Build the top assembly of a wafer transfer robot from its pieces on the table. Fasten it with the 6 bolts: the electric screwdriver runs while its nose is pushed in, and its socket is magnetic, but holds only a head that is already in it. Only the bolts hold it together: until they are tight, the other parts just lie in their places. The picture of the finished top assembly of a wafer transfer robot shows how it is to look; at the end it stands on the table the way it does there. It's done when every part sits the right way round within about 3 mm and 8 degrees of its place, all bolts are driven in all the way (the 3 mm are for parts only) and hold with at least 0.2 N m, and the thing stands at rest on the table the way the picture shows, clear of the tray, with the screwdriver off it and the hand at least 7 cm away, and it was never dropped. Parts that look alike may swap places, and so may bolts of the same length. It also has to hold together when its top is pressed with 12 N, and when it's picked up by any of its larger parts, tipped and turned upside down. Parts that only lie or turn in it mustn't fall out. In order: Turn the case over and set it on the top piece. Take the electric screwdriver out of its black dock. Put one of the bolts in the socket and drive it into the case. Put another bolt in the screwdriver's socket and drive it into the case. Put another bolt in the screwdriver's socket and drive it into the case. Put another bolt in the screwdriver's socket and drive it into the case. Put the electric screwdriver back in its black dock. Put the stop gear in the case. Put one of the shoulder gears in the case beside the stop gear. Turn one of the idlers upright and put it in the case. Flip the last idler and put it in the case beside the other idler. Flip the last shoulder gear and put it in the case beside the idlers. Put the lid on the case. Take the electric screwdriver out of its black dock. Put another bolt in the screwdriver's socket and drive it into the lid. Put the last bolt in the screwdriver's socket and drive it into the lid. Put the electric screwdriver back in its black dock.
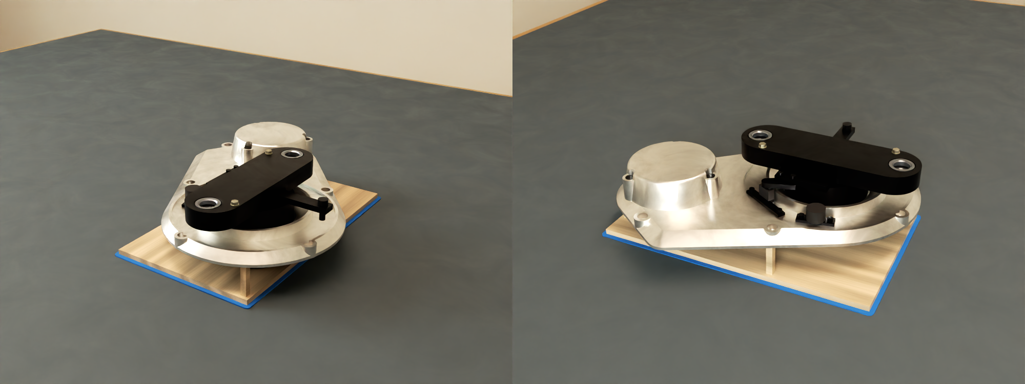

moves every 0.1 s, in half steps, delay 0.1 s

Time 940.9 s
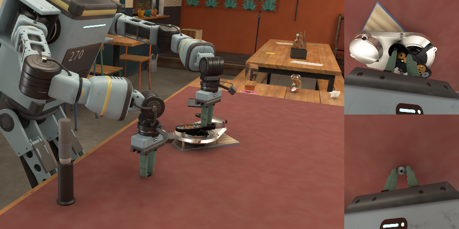C517 R486632528500600500446500416025e414558511 L536615604500600499444499417027e496545669

R505460513508508497500
R507450532518516495500
R510446552529526494500
R513448569541534493500
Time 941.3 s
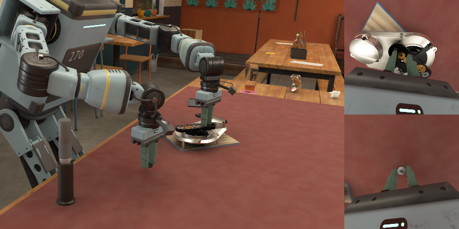C517 R487624531502600507441507419025e413556509 L536615604500600499444499417027e496545669

R513452578547536494500 L500490500
R514452580550536498500e485502495 L500478500500500500511
R515450579551536500500 L494464504492498503500
R515448579552536503500 L486458506483496507500
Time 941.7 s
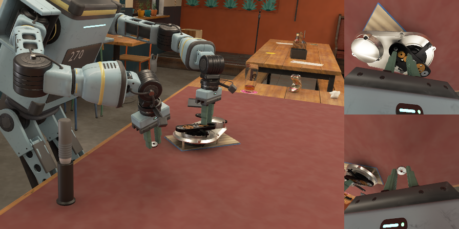C517 R490613547512592537423532444025e409556508 L536612604500600499444499417033e497543669

R514452580553534506500 L477458511467494513500
R514454580552530507500 L468464511454492518500
R516456581552528512500 L464468516446490520500e519522629
R516458581555526515500 L461466517444490524500
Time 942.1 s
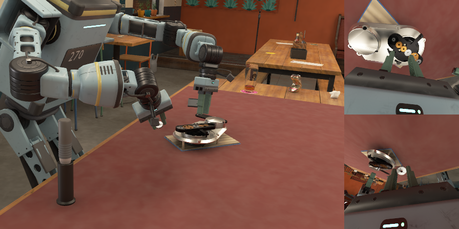C517 R493602565522572566412543481025e407560509 L531604606492597476448476418038e503542688

R516462581555522515500 L461466517443490526500
R514468582557520516500 L461470517445492527500
R514468582556516518500e509546522 L460470518445492527500
R515470583557514521500 L459472520445492527500e467564586
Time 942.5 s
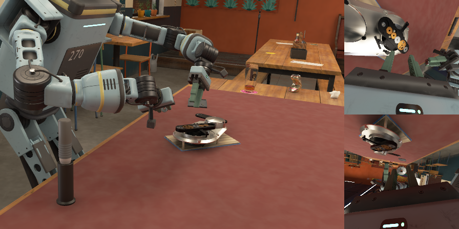C517 R497594583528543586407533514025e408567513 L522596609480576438462436433038e502552714

R515470583557510521500 L460474523446494529500
R515470579555508520500 L461472526446496529500
R513480569541504516500 L460478527446496529500
R513486555524502510500 L460478527446496529500
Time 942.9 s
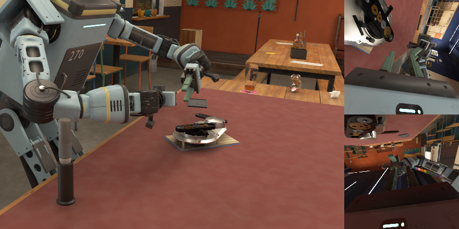C517 R500587601531509595405507531025e411579521 L513590614471540413481409464038e493566730

R510494538 L464482516455498525500
R507500526502500501500 L470488501464498518500
R505500513 L479492488480500510500
R502502505 L486498482491500505500e498512490
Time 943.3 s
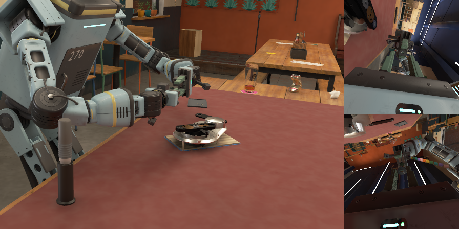C517 R503585611532500595405499532025e415584526 L506586618469504405498400496038e481582735

L494500488497500501500
L498502495
hold
hold
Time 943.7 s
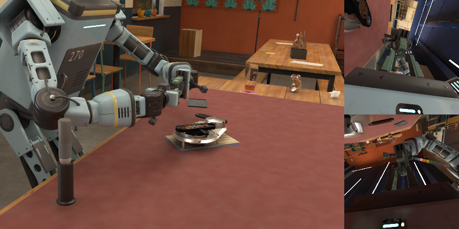C517 R503585611532500595405500532025e416585527 L504585615469500405500400500038e481584734

hold
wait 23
L499500497
L498500495
L496500489
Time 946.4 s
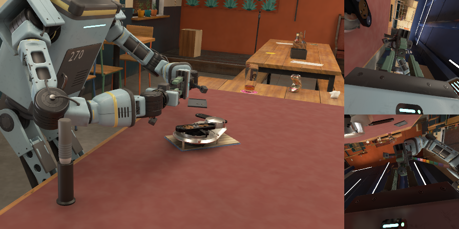C517 R503586611532500595405500532025e416585527 L504586615469500405500400500038e481584734

L496500485
L496500485
L499500488
L499500493
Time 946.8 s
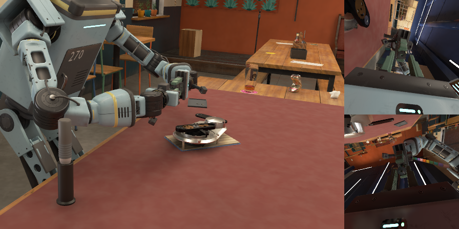C517 R503586611532500595405500532025e416585527 L503586612469500405500400500038e482584732

L498500495
hold
hold
L500500500
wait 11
L500500500500500500482
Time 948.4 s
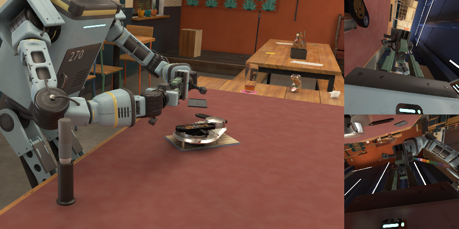C517 R503586611532500595405500532025e416585527 L503586611469500405500400500038e482585731

hold
hold
hold
hold
hold
L500500500500500500490
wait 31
R500500500500500500515
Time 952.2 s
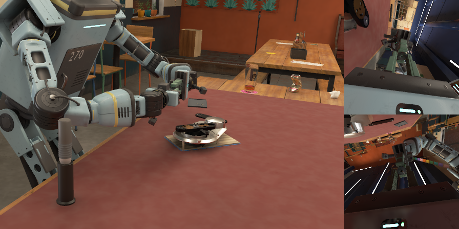C517 R503586611532500595405500532025e416585527 L503586611469500405500400500025e482585731

R500500500500500500510
hold
hold
R499500497
R495500487
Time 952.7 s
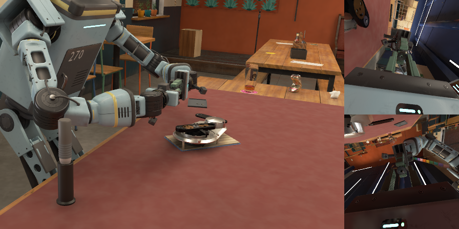C517 R503586611532500595405500532035e416585527 L503586611469500405500400500025e482585731

R489500472 L501500498502500501500
R483496452e474486476 L506502496513498506500
R478492431 L516506494524498514500
R473486418e454492476 L524512492538496523500
